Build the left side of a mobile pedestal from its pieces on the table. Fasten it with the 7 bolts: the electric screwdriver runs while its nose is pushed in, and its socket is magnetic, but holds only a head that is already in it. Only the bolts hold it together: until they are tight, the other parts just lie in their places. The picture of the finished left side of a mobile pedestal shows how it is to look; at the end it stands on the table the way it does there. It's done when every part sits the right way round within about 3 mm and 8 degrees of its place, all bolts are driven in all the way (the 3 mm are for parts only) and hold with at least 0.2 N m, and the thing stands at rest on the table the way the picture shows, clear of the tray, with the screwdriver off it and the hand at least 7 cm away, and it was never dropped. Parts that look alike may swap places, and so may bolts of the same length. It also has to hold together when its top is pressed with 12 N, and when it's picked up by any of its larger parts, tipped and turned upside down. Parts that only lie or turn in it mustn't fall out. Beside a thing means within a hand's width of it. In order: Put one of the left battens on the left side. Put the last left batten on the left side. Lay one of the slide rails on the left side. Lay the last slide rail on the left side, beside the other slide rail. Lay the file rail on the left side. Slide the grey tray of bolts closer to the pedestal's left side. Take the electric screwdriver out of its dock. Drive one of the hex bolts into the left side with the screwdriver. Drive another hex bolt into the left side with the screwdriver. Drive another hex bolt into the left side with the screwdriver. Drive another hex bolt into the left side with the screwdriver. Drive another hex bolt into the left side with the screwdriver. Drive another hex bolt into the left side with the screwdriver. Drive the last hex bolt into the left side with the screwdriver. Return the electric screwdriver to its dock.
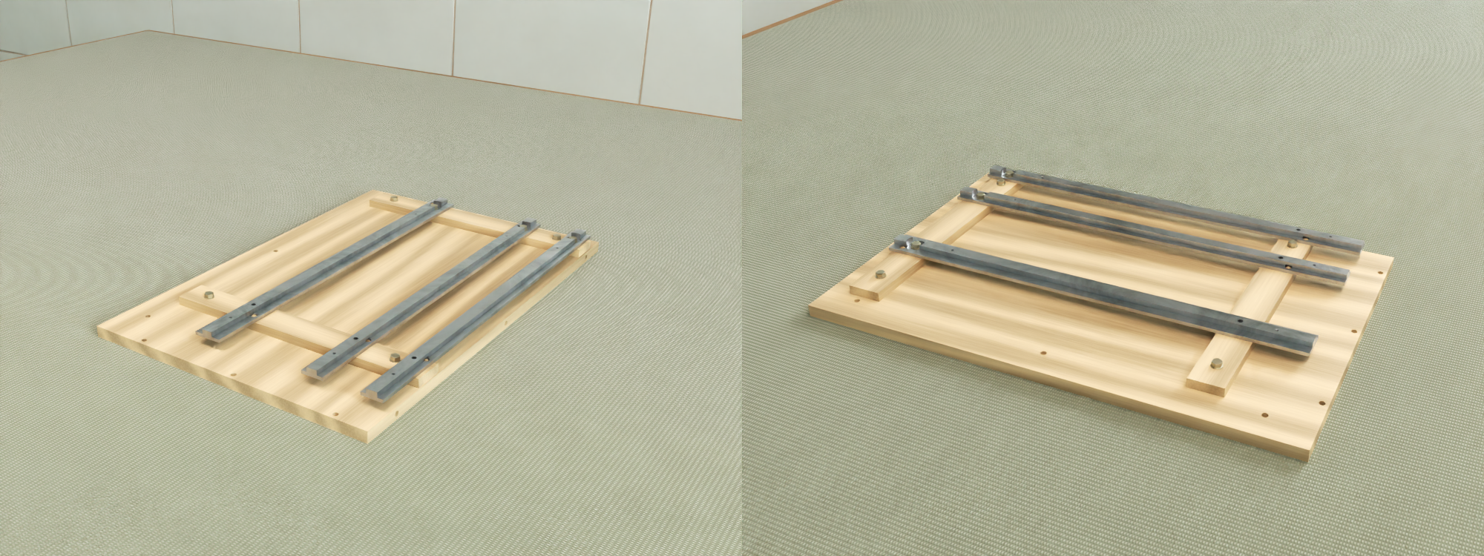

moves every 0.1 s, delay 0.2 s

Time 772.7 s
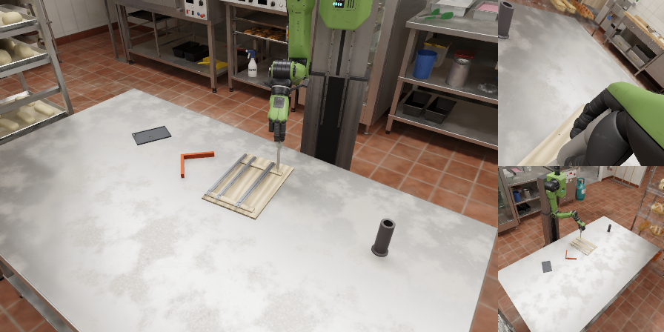C537 R523673516499600500480500402021t516522624i524557625m506559625r489544556e547647606

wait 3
R501500498
R501500497
R500500496
hold
R501498497500499500500
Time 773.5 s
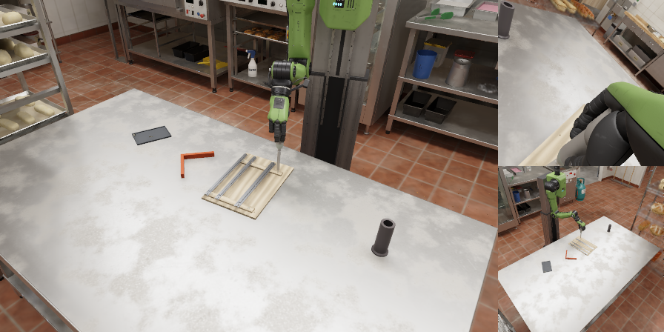C537 R523673515499600500480500402021t516522624i524557625m506559625r489544556e547647605

R501498498t501519495
hold
R500499500499500500500i498493498m500491496
R500499501
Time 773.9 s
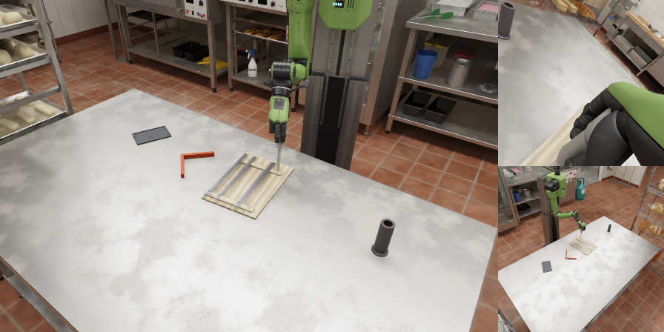C537 R523673514499600501481500402021t516522624i524557625m506558625r489544556e547647604

R500499503
R500500503499501500500m499491496
R500500502
hold
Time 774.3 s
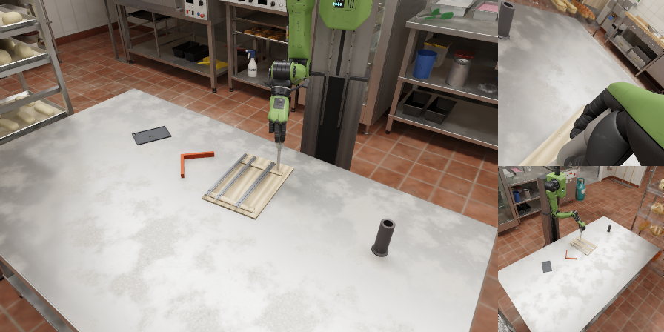C537 R523673515499600500480500402021t516522624i523557625m507558625r489544556e547647606

R500499501
hold
hold
R500499500
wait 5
R500500500
R500501500
R500503500
